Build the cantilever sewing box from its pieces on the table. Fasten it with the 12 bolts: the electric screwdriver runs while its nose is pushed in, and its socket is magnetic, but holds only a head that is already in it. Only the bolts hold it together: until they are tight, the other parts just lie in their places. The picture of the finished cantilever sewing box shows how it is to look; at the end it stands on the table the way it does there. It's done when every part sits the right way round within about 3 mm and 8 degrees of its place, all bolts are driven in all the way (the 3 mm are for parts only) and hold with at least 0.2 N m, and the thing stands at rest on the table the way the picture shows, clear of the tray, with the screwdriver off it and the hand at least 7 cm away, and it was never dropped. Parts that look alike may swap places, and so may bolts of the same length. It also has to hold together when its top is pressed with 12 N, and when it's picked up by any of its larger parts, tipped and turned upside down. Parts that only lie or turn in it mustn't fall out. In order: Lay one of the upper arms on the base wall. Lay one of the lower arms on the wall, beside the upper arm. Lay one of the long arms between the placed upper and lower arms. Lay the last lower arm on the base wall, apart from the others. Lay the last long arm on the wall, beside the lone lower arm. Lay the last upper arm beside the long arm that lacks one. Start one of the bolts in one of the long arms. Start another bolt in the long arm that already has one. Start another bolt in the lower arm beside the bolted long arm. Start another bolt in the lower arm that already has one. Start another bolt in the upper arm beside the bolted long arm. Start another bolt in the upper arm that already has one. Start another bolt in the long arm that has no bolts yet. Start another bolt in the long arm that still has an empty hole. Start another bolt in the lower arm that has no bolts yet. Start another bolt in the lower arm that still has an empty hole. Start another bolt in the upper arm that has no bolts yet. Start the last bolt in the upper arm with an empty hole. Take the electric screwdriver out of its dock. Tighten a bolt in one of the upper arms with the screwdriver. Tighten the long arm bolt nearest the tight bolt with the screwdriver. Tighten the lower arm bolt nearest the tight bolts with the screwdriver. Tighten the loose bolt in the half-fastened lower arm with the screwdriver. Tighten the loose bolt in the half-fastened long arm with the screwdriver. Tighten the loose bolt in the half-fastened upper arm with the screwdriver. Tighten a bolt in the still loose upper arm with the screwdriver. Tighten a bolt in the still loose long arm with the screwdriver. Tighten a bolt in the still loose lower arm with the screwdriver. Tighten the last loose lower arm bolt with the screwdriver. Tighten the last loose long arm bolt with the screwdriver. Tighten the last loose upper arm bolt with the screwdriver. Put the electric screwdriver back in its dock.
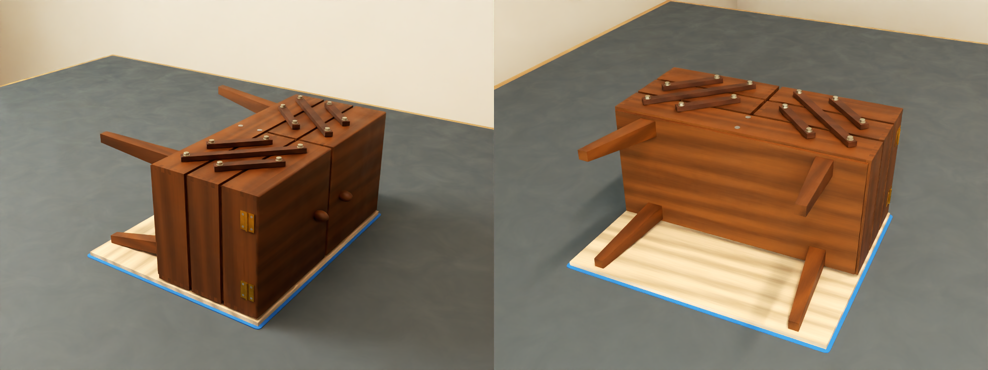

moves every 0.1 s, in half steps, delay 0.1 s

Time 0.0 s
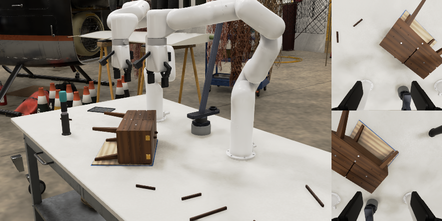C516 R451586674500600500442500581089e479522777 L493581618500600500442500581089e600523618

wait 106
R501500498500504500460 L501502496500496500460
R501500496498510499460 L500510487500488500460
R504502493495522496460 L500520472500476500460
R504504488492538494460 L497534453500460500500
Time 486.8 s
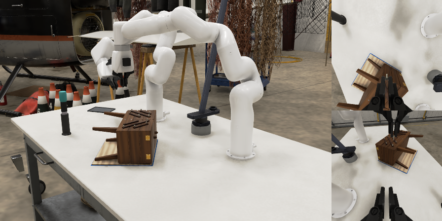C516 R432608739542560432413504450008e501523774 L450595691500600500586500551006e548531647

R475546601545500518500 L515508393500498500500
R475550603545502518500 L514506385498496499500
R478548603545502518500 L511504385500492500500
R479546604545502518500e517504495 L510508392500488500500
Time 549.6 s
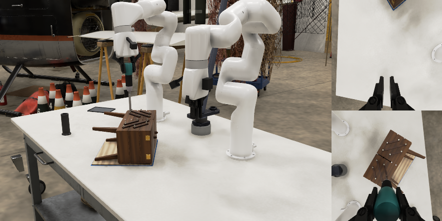C516 R460572659512597479412501452037e499522768 L527594558500600499562501578012e592523642

R500508500
R500508503
R502512504
R502518504
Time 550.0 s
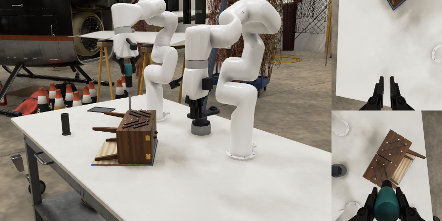C516 R460574660512597478412500452037e499522768 L527594558500600499562501578012e592523642

R502520504
R502524504
R500526503
R499526504
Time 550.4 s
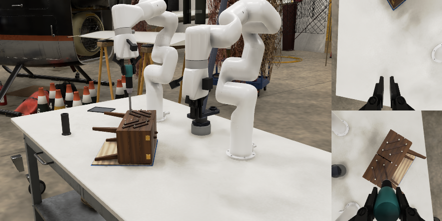C516 R460575660512597478412500452037e500522769 L527594558500600499562501578012e592523642

R502522504
hold
R502520504
hold
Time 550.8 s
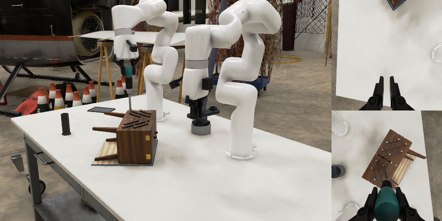C516 R460575660512597477412500453037e500522769 L527594558500600499562501578012e592523642

hold
R500520503
hold
R502520504
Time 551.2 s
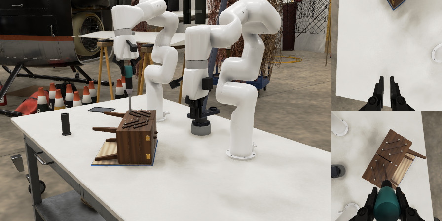C516 R460575660512597477412500452037e500522769 L527594558500600499562501578012e592523642

R502520504
hold
hold
R502520504
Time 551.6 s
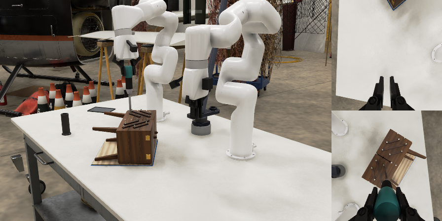C516 R460576660512597477412500452037e500522769 L527594558500600499562501578012e592523642

hold
hold
hold
R502520504
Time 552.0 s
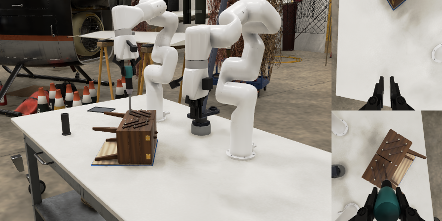C516 R460576660512597477412499453037e500522769 L527594558500600499562501578012e592523642

hold
hold
R500520503
hold
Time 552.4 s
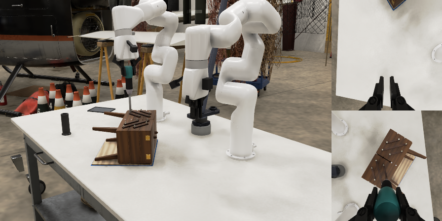C516 R460576660512597477412499452037e500522769 L527594558500600499562501578012e592523642

hold
hold
hold
hold
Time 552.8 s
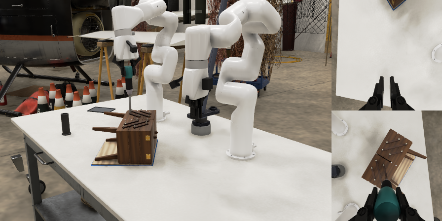C516 R460576660512597478412500452037e500522769 L527594558500600499562501578012e592523642

hold
R502520504
hold
R501520506
